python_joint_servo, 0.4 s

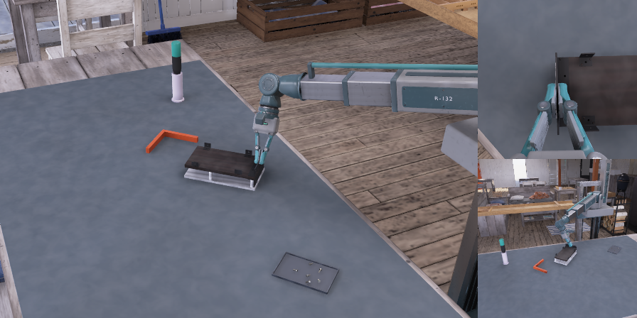R joints 53 78 117 117 30 -85 74, 537 -458 73, 35 37 -86, 75 -67 2, 2. Torso joints 680. Base. Camera 1313 962 1097, -38 -76 -54, -90 43 2
arm.servo_j([0.923, 1.366, 0.117, 0.117, 0.522, -1.486, 1.292])
arm.gripper.move(0.002)
torso.move(0.680)
base.move(0.000, 0.000, 0.000)

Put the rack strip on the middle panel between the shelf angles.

arm.servo_j([0.923, 1.365, 0.117, 0.117, 0.523, -1.485, 1.290])
arm.gripper.move(0.017)
